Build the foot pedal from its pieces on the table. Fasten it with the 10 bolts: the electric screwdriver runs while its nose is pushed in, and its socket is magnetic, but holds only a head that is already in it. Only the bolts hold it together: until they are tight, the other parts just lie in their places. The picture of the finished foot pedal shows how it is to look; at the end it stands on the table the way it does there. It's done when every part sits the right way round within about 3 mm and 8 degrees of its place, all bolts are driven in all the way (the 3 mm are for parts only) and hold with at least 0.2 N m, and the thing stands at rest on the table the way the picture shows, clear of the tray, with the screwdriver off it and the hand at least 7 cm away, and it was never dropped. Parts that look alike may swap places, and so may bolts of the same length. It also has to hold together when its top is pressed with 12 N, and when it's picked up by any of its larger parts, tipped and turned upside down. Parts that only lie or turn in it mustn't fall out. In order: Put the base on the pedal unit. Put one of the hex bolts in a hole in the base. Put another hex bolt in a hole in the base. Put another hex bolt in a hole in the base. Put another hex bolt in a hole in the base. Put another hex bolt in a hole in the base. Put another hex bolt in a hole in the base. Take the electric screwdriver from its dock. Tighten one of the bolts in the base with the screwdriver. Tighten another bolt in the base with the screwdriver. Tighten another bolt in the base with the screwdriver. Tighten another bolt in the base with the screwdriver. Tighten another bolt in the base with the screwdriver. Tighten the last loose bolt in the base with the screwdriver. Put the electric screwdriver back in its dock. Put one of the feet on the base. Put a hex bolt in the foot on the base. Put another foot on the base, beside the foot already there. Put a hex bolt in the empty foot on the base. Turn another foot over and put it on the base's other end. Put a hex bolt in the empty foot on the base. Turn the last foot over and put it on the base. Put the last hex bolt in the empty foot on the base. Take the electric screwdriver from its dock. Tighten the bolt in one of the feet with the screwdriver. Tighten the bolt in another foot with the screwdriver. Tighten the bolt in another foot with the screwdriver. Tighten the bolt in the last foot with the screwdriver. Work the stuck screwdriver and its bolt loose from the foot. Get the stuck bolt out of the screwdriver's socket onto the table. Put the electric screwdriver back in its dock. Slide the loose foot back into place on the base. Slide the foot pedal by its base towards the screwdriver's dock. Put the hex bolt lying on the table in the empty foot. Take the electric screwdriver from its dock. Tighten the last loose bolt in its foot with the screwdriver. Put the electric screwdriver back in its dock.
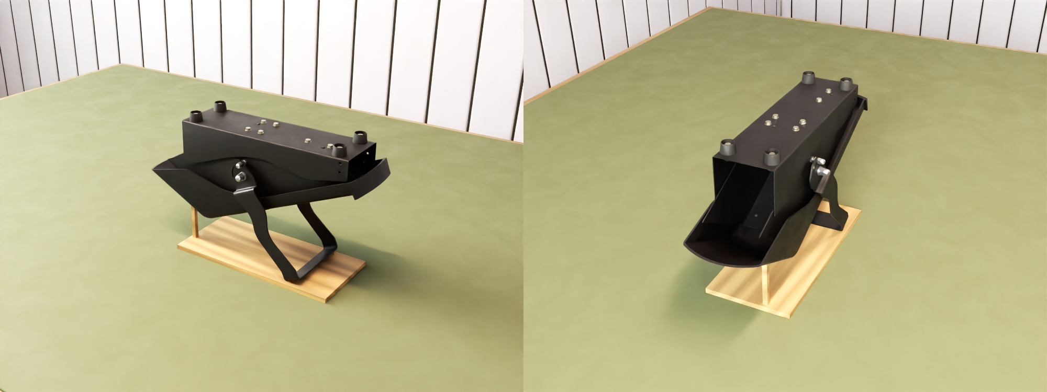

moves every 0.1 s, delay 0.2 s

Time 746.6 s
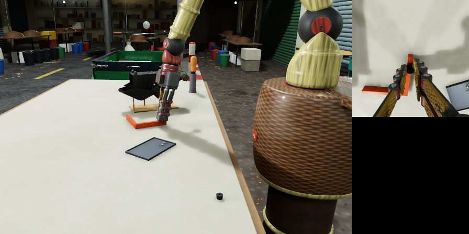C518 R485589528482597486556498417015e547430516

R500491497508500487500
R499492497511500483500
R499494497514500480500
R498495498516500479500
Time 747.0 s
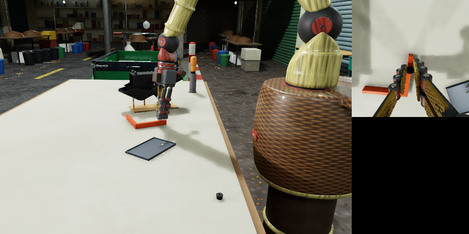C518 R484587528491599492556498417015e544428513

R498496498516500478500
R498496498516500478500
R499497497516500478500
R499498497516500478500
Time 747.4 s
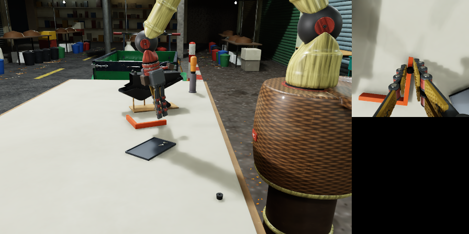C518 R484585528519598511556498417015e533433505

R499499498516500477500
R499501498515500477500
R499502499515500478500
R500502499515500478500
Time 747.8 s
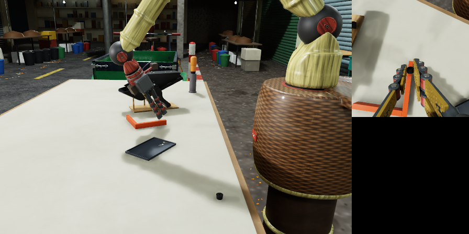C518 R483584527547583530555499417015e520448497

R500501499516500478500
R500502498515499477500
R501503498515499478500
R501503499513500481500
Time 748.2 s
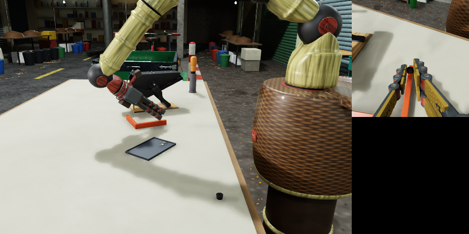C518 R482585527568558544554499416015e509471491

R501501500511500484500
R502500501507500490500
hold
hold
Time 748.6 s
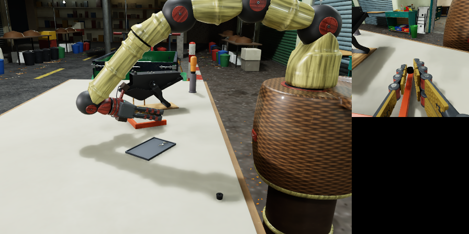C518 R481586526580530552554500416015e503494488

R502498500
hold
hold
hold
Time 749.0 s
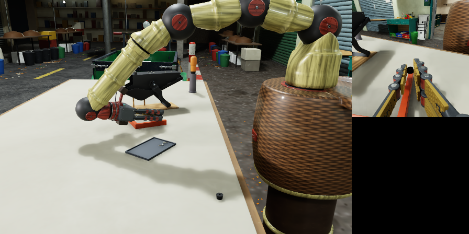C518 R481586526581526553554500416015e503498488

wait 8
R501499501
R501501502
R501503502
R501504502
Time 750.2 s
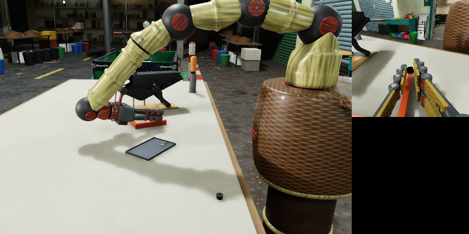C518 R481586526581526553554500416015e503498488

R501504502
R501504501
R502505501
hold
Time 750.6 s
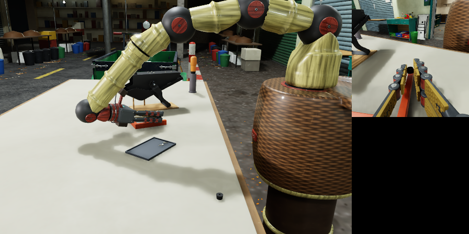C518 R481588526581525553554500416015e503500488

R502501501
R501500501
R501501501
R501501501
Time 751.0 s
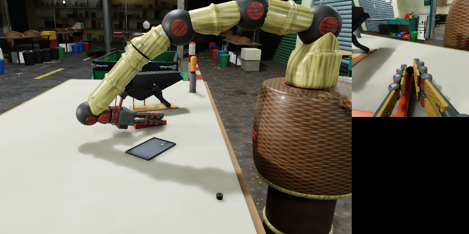C518 R481590526581525553554500416015e503502488

R501498501
hold
hold
hold
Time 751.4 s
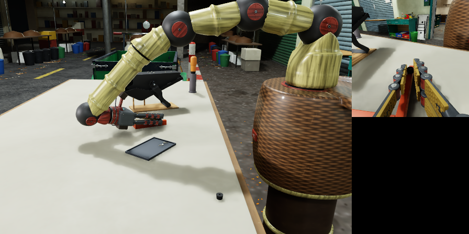C518 R481590526581525553554500416015e503503488

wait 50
R502499500500500500521
hold
hold
hold
hold
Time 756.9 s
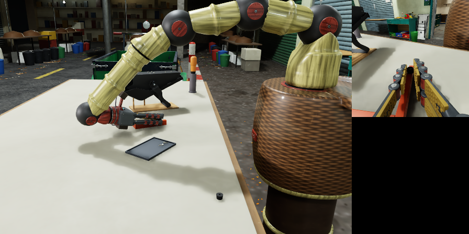C518 R481590526581525553554500416015e503503488

R501498501
hold
hold
R501498501499500501500
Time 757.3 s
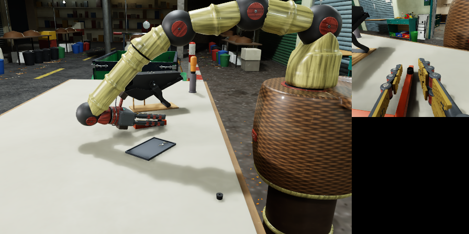C518 R481590526581525553554500416036e503503488

R502496501496500504500
R502494501493500510500
R502491501489500516500
R502490501487500520500
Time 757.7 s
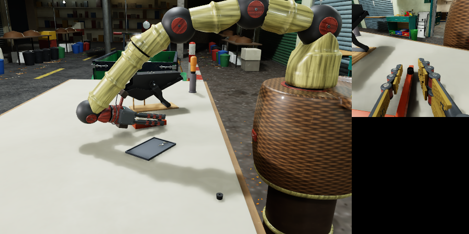C518 R481590526580530552554499416036e503500488

R501490502485500522500
R501493502484500523500
R500494502484500523500
R501495502484501523500
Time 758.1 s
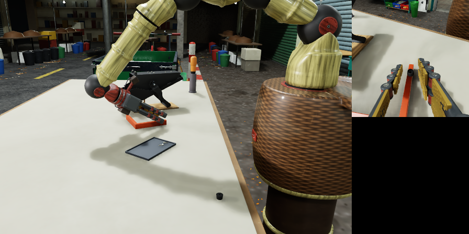C518 R482587527568558545555499417036e507476491

R502495502484501523500
R503494502483500524492
R503495502484500523500
R503495503484500523500
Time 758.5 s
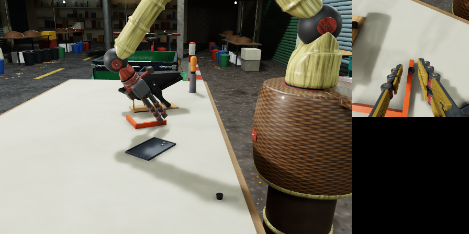C518 R482587527545584529555499417036e518452497

R503498502484500522500
R503498502484500522500
R503498502487500518500
R502498503490500514500
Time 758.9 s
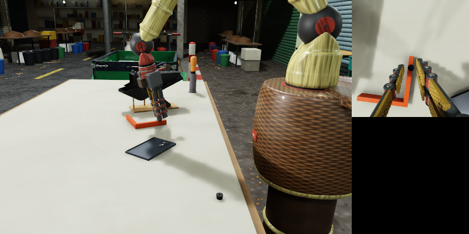C518 R483586527516598509556499417028e532435504

R501499502494500508500
R501499501
hold
hold
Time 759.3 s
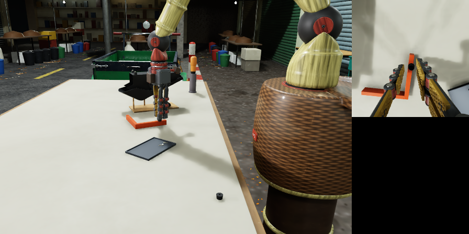C518 R483586528499600498556499417028e540429510

hold
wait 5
R501499499500500500503
R501500499
R501501498
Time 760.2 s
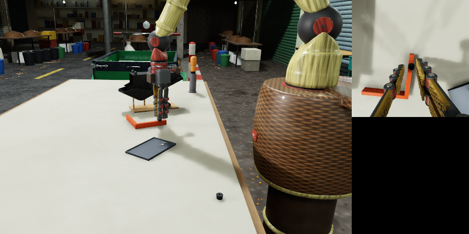C518 R483587528499600497556498417028e540429510

R500503499
R501504499500500501503
R501504500500500501496
R501502500
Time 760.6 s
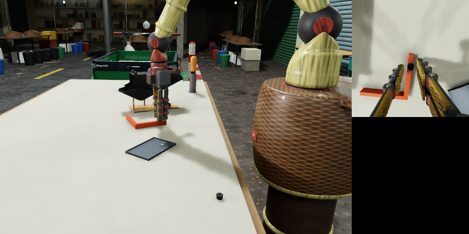C518 R483588528499600497556498417031e540430510

R501500500
hold
R501498500500500500483
hold
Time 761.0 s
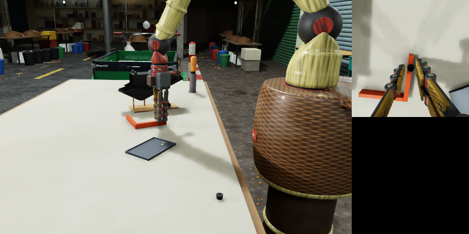C518 R483589528499600497556499417026e539431511

hold
hold
hold
hold
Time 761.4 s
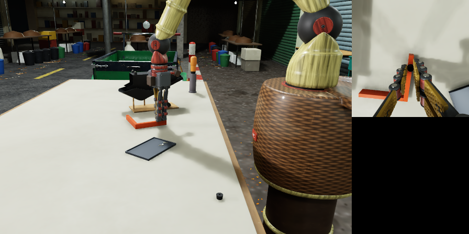C518 R483589528499600497556499417014e539431511

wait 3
R501497500
R501496500
R501493500
R501491500
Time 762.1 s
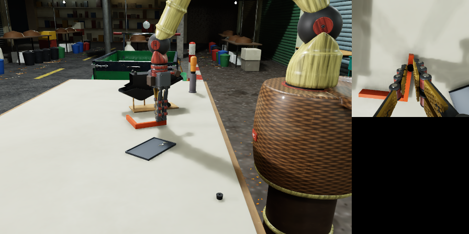C518 R483589528499600497556499417013e539431511

R501492500
hold
hold
hold
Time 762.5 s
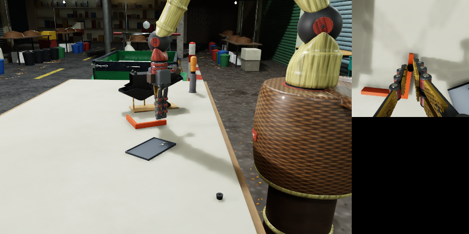C518 R483587528499600497556499417013e540429510

hold
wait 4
R501495501500501500500
R501489504500502500500
R502479509500506500500
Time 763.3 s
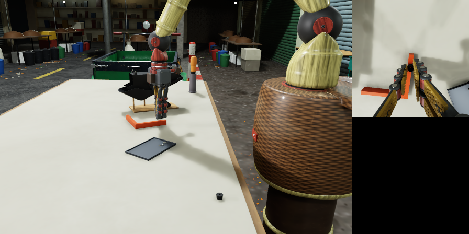C518 R483587528499600497556499417013e540429510

R504469515500510500500
R505460522500514500500
R505454529500518500500
R505451533500520499492
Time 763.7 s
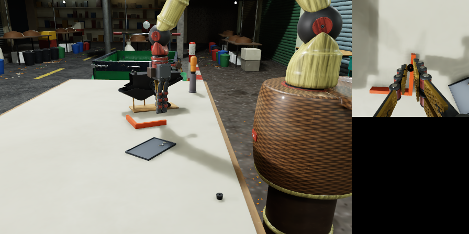C518 R484580531498600497550499413013e544425511

R505449534501521499500
R507451534501521499500
R508454535500522499500
R508461539500522499500
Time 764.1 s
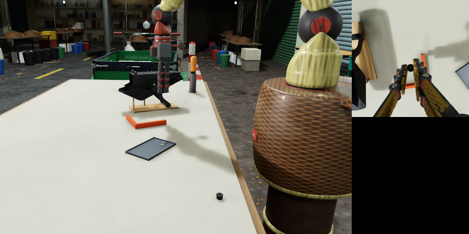C518 R486561544498600498526499403013e555416514

R507470545500522499500
R507481551501522500500
R508490556501522500500
R510497558501522500500
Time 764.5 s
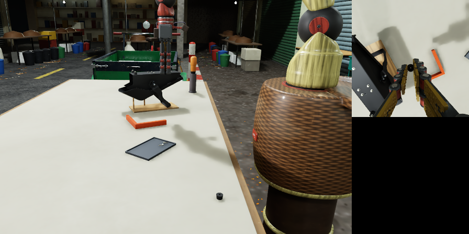C518 R490546559498600499496498400013e562411518

R510499559501521500500
R510500558501521500500
R510501555501520500500
R509502548501518500500
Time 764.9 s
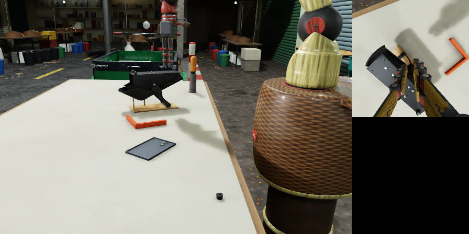C518 R494544582497600499466498406013e562414528

R506505538501515500500
R504507526502510500500
R503508514502506500500
R502506505
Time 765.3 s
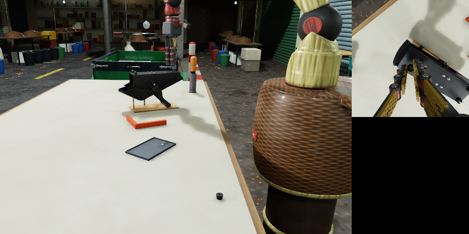C518 R498545602498600500444498417013e561420539

R501502500
R501499499500500500500
hold
hold
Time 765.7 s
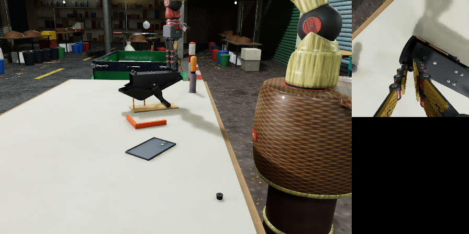C518 R498549606498600501439500421013e560422541

hold
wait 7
R501499498
R500501498
R500503498
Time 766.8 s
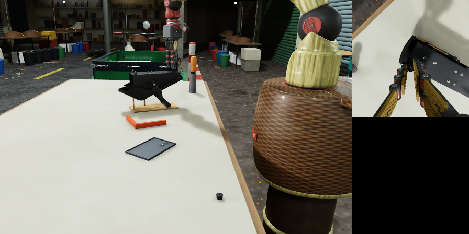C518 R498549606498600501439500421013e560422542

R500504499
R500505499
R500503499
R501501498
